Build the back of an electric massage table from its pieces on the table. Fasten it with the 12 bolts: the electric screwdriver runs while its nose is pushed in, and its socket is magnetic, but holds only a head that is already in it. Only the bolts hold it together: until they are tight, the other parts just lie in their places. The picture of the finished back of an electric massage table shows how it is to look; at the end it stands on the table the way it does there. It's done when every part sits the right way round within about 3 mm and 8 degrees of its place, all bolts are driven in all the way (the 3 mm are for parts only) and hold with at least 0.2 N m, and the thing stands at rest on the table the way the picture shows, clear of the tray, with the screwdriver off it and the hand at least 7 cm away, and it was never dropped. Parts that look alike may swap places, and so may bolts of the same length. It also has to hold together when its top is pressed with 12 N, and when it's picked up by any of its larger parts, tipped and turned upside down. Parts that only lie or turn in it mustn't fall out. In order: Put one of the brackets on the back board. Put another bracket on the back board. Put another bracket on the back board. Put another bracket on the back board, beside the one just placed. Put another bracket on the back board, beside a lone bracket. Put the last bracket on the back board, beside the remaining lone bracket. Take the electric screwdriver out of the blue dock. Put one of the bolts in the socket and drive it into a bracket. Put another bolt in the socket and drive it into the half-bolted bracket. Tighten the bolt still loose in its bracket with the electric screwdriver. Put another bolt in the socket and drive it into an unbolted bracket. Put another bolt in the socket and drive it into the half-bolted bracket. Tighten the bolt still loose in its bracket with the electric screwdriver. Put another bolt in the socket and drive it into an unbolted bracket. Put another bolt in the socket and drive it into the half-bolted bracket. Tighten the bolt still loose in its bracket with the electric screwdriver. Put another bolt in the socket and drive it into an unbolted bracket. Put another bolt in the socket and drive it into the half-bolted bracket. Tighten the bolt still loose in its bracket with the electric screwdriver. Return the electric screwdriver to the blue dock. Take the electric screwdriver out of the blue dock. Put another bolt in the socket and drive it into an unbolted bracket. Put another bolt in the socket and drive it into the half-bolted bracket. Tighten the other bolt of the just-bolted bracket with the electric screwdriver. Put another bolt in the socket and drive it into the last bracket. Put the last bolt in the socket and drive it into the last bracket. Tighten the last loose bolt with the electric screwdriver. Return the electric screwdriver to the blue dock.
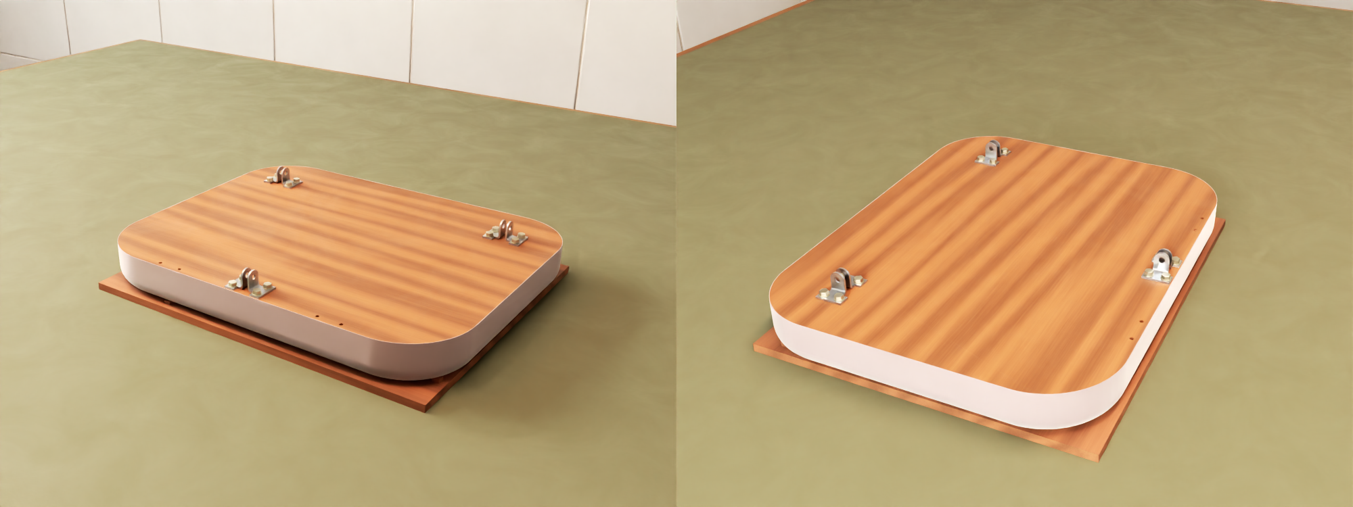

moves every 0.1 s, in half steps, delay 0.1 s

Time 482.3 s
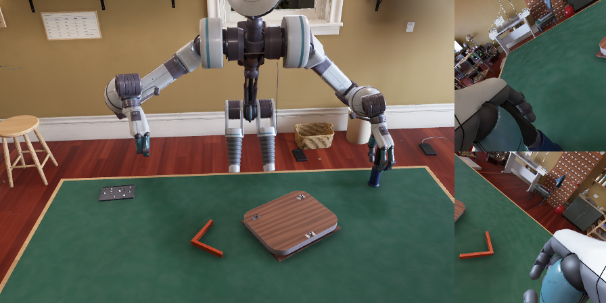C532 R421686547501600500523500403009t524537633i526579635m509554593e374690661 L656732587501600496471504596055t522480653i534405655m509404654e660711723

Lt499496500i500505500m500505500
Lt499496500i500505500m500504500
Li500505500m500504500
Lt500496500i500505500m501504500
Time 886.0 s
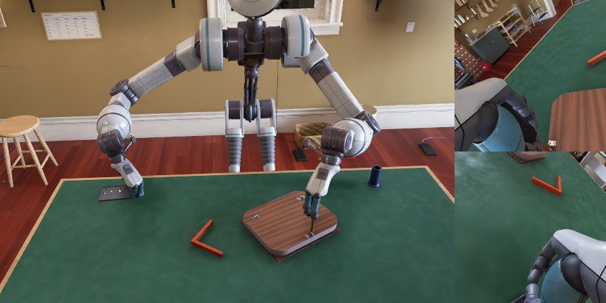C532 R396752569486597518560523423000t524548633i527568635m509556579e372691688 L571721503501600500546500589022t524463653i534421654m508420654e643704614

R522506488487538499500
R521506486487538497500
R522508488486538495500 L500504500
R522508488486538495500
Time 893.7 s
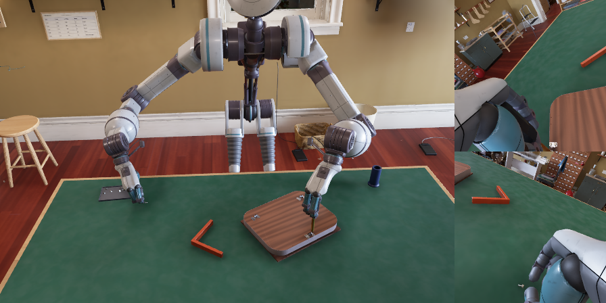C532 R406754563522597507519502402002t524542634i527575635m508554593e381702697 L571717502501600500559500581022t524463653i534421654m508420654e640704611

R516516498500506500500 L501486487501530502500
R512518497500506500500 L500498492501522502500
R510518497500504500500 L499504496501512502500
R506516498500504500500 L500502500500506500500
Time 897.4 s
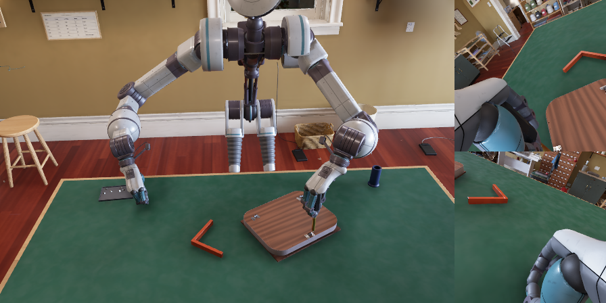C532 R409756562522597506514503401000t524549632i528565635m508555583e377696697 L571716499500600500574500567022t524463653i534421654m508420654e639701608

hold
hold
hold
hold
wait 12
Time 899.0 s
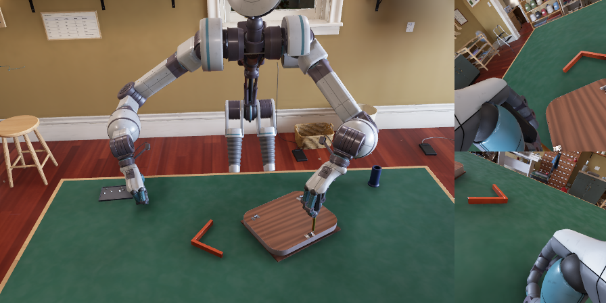C532 R409756562522597506514503401000t524549632i528565635m508555583e377696697 L571716499500600500574500567022t524463653i534421654m508420654e639701608

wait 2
Ri500499500
L501498502
L499500504
Rt500503499 L500504508
L501508512501500502500
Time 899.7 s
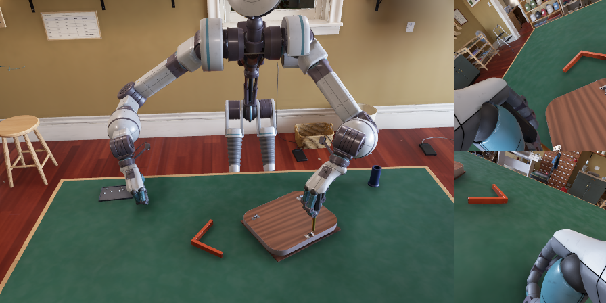C532 R409756562522597506514503401000t524549632i528565635m508555583e377696697 L571716500500600500574500567022t524463653i534421654m508420654e640701609

L502510514
Rt501503499i500498499 L499512513501500502500
L501512510
L500510506
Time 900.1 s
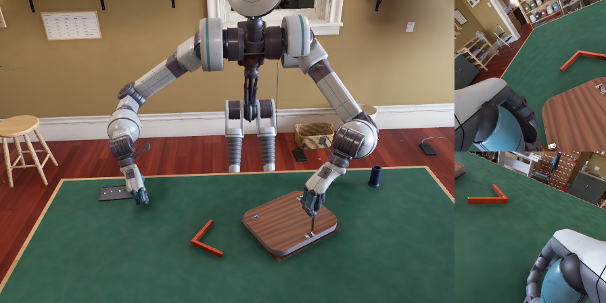C532 R409756562522597506514502401000t524549633i528565635m508555583e377696697 L571718502499600500574500567022t524463653i534421654m508420654e640703611

L501506502
hold
hold
L501498502
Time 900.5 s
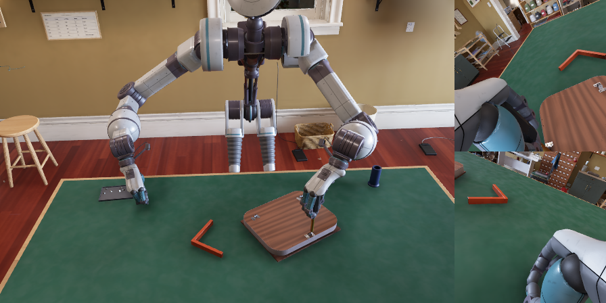C532 R409756562522597506514503401000t524549633i528565635m508555583e377696697 L571720503499600500574500567022t524463653i534421654m508420654e641704612

hold
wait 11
Rt501503498
hold
hold
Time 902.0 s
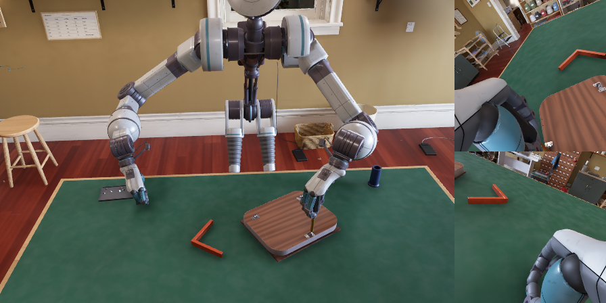C532 R409756562522597506514503401000t524549633i528565635m508555583e377696697 L571720503499600501574500567022t524463653i534421654m508420654e641704612

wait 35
L500498500
hold
L500500500
hold
L498500501
L498500501
hold
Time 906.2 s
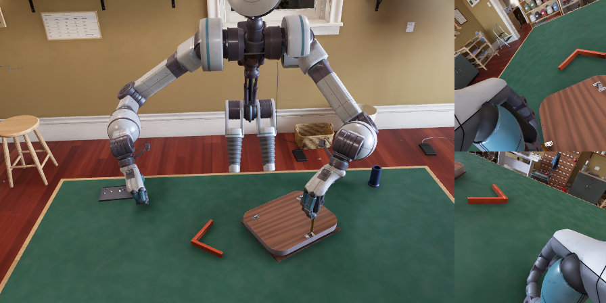C532 R409756562522597506514503401000t524549633i528565635m508555583e377696697 L571721503499600501574500567022t524463653i534421654m508420654e641704612

hold
L500500500
L498500501
hold
L498502499
L498502499
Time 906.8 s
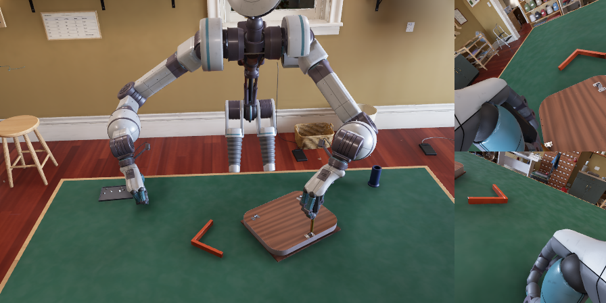C532 R409756562522597506514502401000t524549633i528565635m508555583e377696697 L571721503499600500574500567022t524463653i534421654m508420654e641704612

Ri500498500
L498504501
hold
Rt501504498 L500504500501500502500
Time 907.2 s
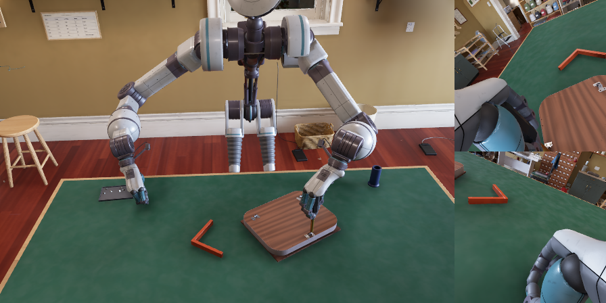C532 R409756562522597506514502401000t524549633i528565635m508555583e377696697 L570721503500600500574500567022t524463653i534421654m508420654e640704612

hold
hold
hold
hold
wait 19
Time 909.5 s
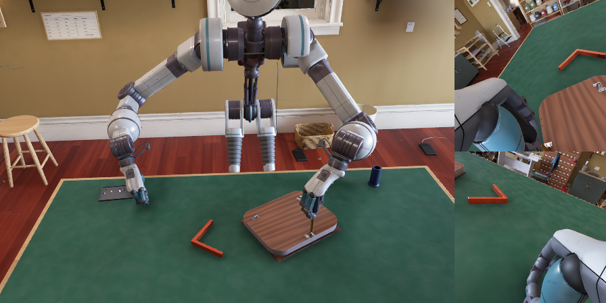C532 R409756562522597505514502401000t524549633i528565635m508555583e377696697 L570721503499600501574500567022t524463653i534421654m508420654e640704612

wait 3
L498498501
L499490498500498500500
L500478494500494500500
L501466489501492502500
L499466490501492502500
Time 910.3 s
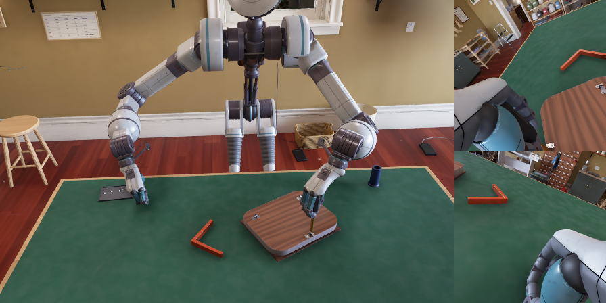C532 R409756562522597506514503401000t524549633i528565635m508555583e377696697 L571719502499600501572500569022t524463653i534421654m508420654e640703611

L501476489500492500500
L501488489500492500500
L502500491500494500500
L501506496
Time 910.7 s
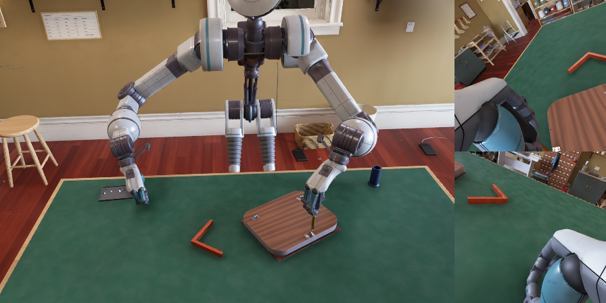C532 R409756562522597506514502401000t524549633i528565635m508555583e377696697 L571715500499600501568500573022t524463653i534421654m508420654e639702609

hold
hold
hold
hold
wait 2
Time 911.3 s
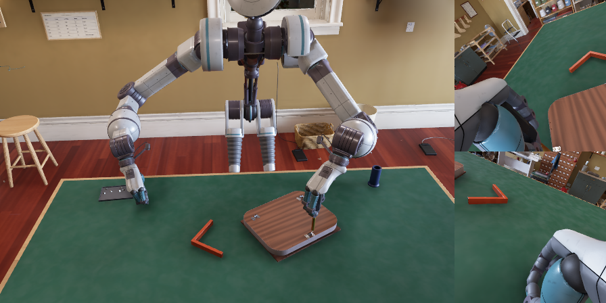C532 R409756562522597506514502401000t524549633i528565635m508555583e377696697 L571716500499600501568500573022t524463653i534421654m508420654e639702609

R500500500
hold
hold
hold
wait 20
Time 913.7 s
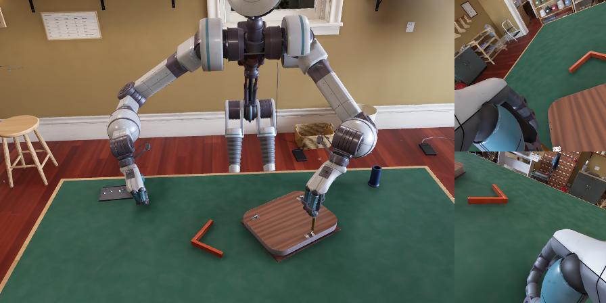C532 R409756562522597506514503401000t524549633i528565635m508555583e377696697 L571716499499600501568500573022t524463653i534421654m508420654e639702609

hold
hold
hold
hold
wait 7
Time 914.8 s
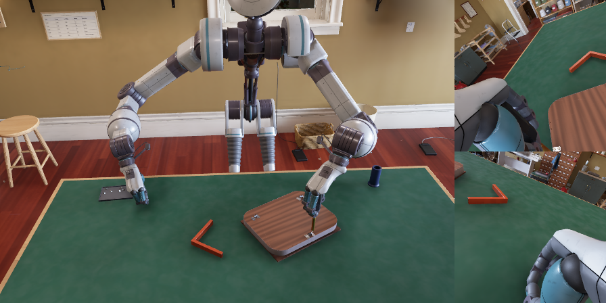C532 R409756562522597506514503401000t524549633i528565635m508555583e377696697 L571716499499600501568500573022t524463653i534421654m508420654e639702609

hold
hold
hold
hold
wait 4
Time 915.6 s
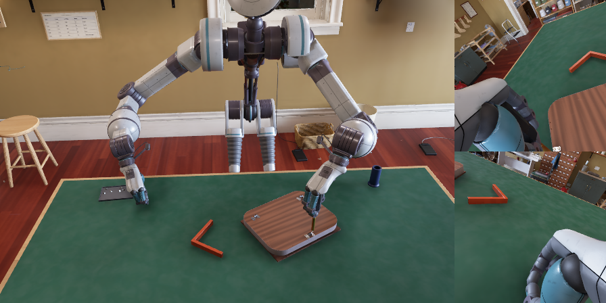C532 R409756562522597506514503401000t524549633i528565635m508555583e377696697 L571716499499600501568500573022t524463653i534421654m508420654e639702609

hold
hold
hold
hold
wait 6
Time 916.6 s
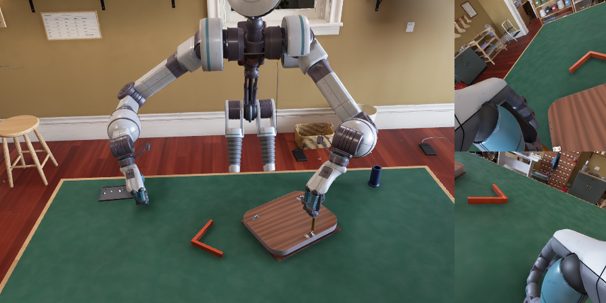C532 R409756562522597506514503401000t524549633i528565635m508555583e377696697 L571716499499600501568500573022t524463653i534421654m508420654e639702609

L499498502
L499500504
L500502508
L501506510
L501510512
